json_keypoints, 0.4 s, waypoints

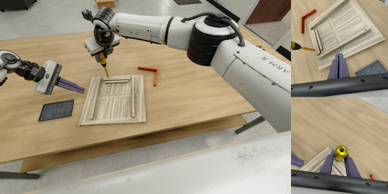R 684 96 155, 50 29 -81, 50 -87 0, 33. L 568 219 67, 10 -55 -83, -86 38 -35, 2. Base. Head -12 55. Camera 141 -15 535, 56 -12 -82, -21 -98 0
{"right": {"points": [623.5, 61.0, 252.8, 670.3, 119.0, 155.1, 696.7, 73.5, 154.9]}, "left": {"points": [556.1, 284.6, 166.7, 558.5, 222.7, 63.4, 577.1, 214.5, 71.1]}, "base": [0.0, 0.0, 0.000], "head": [-0.209, 0.959]}

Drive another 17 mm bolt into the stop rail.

{"right": {"points": [622.7, 62.8, 252.9, 677.7, 106.1, 155.0, 687.7, 88.8, 155.0]}, "left": {"points": [558.3, 240.5, 155.7, 563.6, 154.7, 71.3, 583.2, 154.3, 75.3]}}
